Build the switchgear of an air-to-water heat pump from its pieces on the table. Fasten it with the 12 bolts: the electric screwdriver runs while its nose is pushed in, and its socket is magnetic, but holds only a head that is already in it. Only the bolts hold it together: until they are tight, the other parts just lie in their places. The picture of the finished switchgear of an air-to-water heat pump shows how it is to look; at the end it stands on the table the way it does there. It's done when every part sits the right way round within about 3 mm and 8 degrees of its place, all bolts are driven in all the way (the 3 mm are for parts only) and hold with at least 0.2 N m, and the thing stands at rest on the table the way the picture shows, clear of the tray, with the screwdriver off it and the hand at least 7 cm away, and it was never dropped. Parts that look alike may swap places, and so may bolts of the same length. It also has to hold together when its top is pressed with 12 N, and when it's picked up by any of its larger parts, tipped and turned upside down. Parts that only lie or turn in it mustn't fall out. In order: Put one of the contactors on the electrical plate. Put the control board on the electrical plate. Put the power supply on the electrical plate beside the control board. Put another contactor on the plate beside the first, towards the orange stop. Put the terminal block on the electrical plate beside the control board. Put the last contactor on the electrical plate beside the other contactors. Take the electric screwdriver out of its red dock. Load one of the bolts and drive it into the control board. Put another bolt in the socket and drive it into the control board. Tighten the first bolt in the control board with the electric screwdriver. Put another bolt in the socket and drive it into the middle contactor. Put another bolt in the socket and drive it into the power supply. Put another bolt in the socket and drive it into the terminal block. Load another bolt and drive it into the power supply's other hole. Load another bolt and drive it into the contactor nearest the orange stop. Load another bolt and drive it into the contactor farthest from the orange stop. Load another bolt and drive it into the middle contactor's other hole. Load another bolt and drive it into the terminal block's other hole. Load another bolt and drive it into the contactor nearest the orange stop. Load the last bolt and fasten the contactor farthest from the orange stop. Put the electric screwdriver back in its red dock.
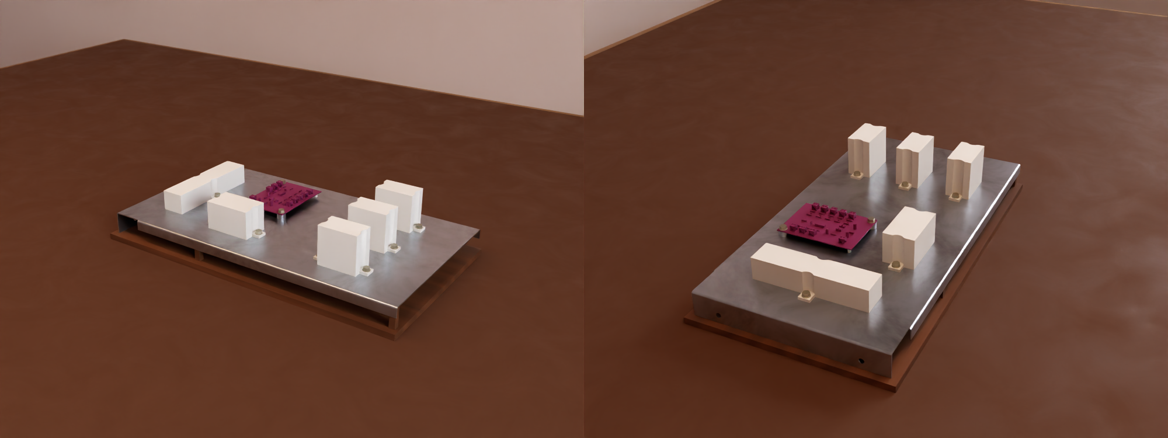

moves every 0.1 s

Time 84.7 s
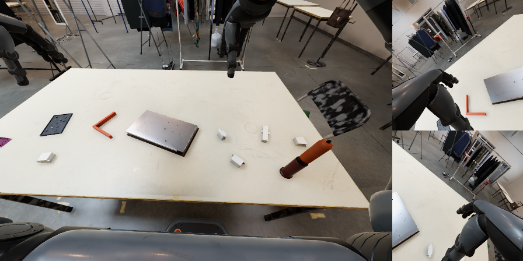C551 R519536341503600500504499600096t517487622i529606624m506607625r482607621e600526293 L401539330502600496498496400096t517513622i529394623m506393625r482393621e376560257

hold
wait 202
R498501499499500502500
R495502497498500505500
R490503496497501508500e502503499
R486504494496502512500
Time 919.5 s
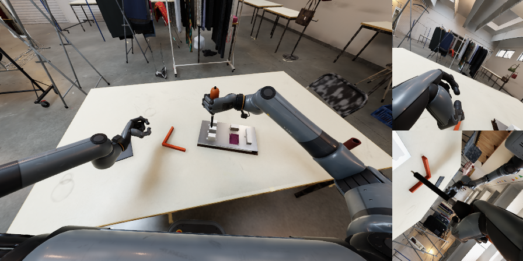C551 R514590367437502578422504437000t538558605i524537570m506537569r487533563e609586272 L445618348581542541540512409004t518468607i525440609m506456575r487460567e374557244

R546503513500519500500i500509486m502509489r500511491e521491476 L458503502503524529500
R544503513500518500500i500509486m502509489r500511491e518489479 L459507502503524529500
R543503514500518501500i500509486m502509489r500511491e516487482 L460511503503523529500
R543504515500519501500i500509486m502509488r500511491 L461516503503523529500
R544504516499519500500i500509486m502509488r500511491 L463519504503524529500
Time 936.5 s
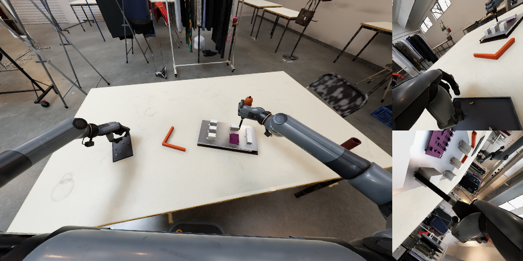C551 R563612384502503600400503502000t538558605i524537570m506537569r487533563e620581259 L402642351519598503446513417004t517468608i525440609m506456575r487460567e376569248

Ri500509486m502509488r500511491
Ri500509486m502509488r500511491
Ri500509486m502509488r500511491
Ri500509486m502509488r500511491
Ri500509486m502509488r500511491
Ri500509486m502509488r500511491
Ri500509486m502509488r500511491
Ri500509486m502509488r500511491
Ri500509486m502509488r500511491
Ri500509486m502509488r500511491
Ri500509486m502509488r500511491
Ri500509486m502509488r500511491
Ri500509486m502509488r500511491 L502503499
Ri500509486m502509488r500511491 L504507497
Ri500509486m502509488r500511491 L506511495e500499499
Ri500509486m502509488r500511491 L508513493500499500500
Ri500509486m502509488r500511491 L507513494
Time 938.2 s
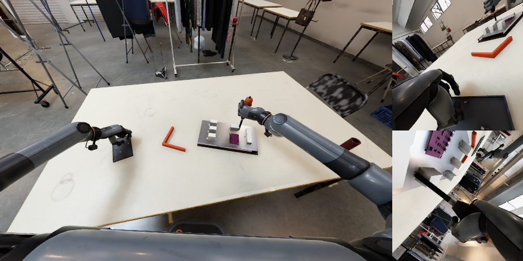C551 R563612384502503600400503502000t538558605i524537570m506537569r487533563e620581258 L404646349520598503446513417004t517468608i525440609m506456575r487460567e376569247

Ri500509486m502509488r500511491 L504511497
Ri500509486m502509488r500511491 L501508499
Ri500509486m502509488r500511491 L499506500
Ri500509486m502509488r500511491 L499506500
Ri500509486m502509488r500511491 L499505500
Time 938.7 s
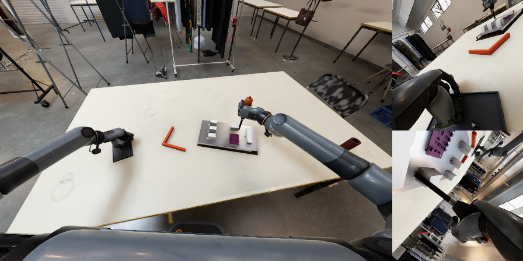C551 R563612384502503600400503502000t538558605i524537570m506537569r487533563e620581258 L405651348519598503446514417004t517468607i525440609m506456575r487460567e377572247

Ri500509486m502509488r500511491 L500504500
Ri500509486m502509488r500511491
Ri500509486m502509488r500511491
Ri500509486m502509488r500511491 Lt500499501i500502500
Ri500509486m502509488r500511491 Lt500496501i500505500
Ri500509486m502509488r500511491 Li500505500
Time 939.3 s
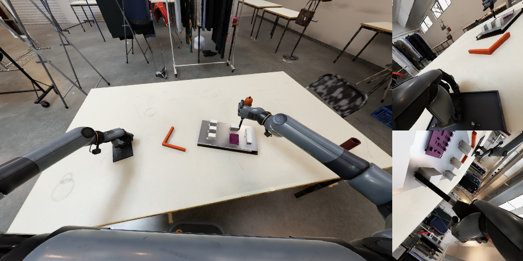C551 R563612384502503600400503502000t538558605i524537570m506537569r487533563e619582259 L404651348519598503446513417000t518465607i525443609m506456575r487460567e377572247

Ri500509486m502509488r500511491 Lt500497501i500505500
Ri500509486m502509488r500511491 Lt499497501i499505500
Ri500509486m502509488r500511491 Li500505499
Ri500509486m502509488r500511491 Lt500497500
Ri500509486m502509488r500511491 Lt500497500
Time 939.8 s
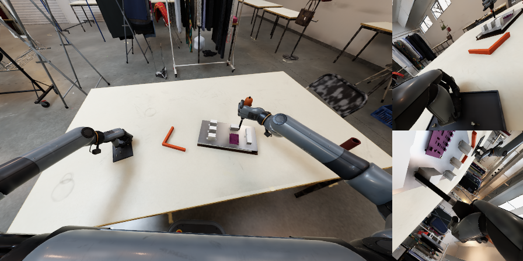C551 R563612384502503600400503502000t538558605i524537570m506537569r487533563e619582259 L404651348519598503446513417000t517461607i524449609m506456575r487460567e377572247

Ri500509486m502509488r500511491 Lt500500499
Ri500509486m502509488r500511491 Lt501498499i500504498m500500497r500500498
Ri500509486m502509488r500511491 Lr500500497
Ri500509486m502509488r500511491 Lm500500497r500500497
Ri500509486m502509488r500511491 Lm500500497r500500497
Ri500509486m502509488r500511491 Lm500500497r500500497
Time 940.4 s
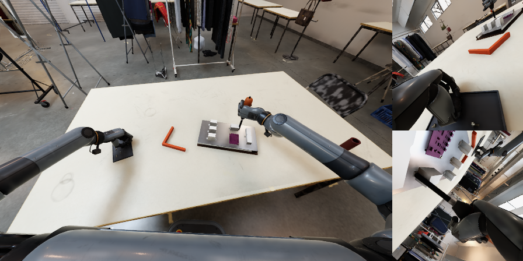C551 R563612384502503600400503502000t538558605i524537570m506537569r487533563e619582259 L405651348519598503446513417000t517461607i524449609m506456571r487460563e377572247

Ri500509486m502509488r500511491 Lm500500497r500500497
Ri500509486m502509488r500511491 Lm500500497r500500497
Ri500509486m502509488r500511491 Lm500500497r500499498
R499499499i500509486m502509488r500511491
R499489498i500509486m502509488r500511491 L501499500m500499498r500499499
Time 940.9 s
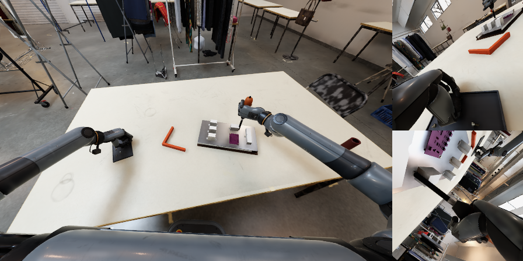C551 R563612383502503600400504502000t538558605i524537570m506536569r487533563e620581258 L404651348519598503446513417000t517461607i524449609m506456566r487459559e377572247

R499487498i500509486m502509488r500511491 L501496500r500499499
R500489498i500509486m502509488r500511491 L501491500i500504498
R500496498i500509486m502509488r500511491 L500487500
Ri500509486m502509489r500511491 L500484499t501497499
Ri500509486m502509489r500511491 L500485499
